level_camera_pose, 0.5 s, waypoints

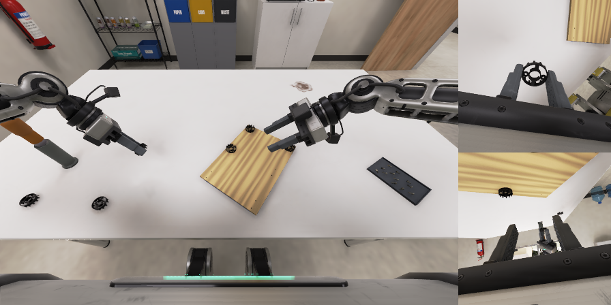R 116 309 291, -78 63 -1, 1 0 -100, 56. L -264 345 285, 51 86 -1, 62 -37 -69, 37. Base. Head 0 52. Camera 455, 0 79 62, 100 0 0
R529577323422563499501500400056 L434586321551586499562463431037 B500500500 E500500

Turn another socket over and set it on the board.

R519573324401513499494447416061 L464576323586551500551414494027 E502495
